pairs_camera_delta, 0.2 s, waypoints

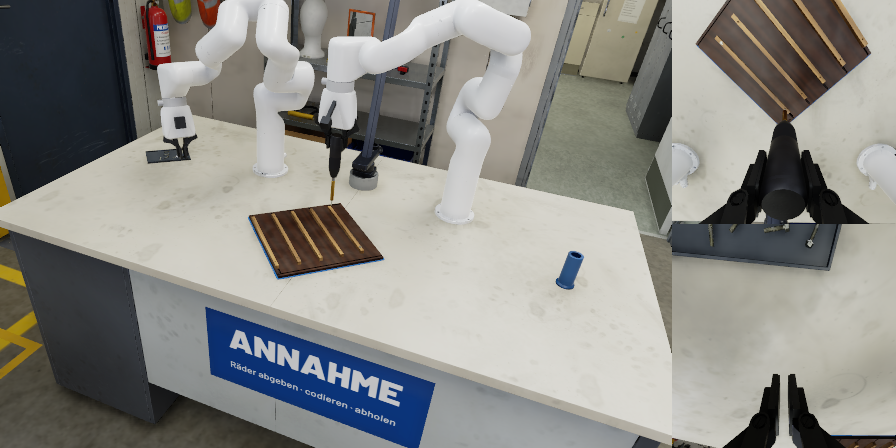R -517 -245 1704, 6 94 33, 89 -19 41, 8. L 1 -239 1457, -6 86 51, -93 -24 28, 35. Camera 805, 7 -85 -52

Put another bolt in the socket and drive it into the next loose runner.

R: position x=-20 y=-14 z=+21 rotation rx=+1.0 ry=+14.4 rz=+10.3 grip=+1 | L: position x=+0 y=-1 z=-1 grip=-35
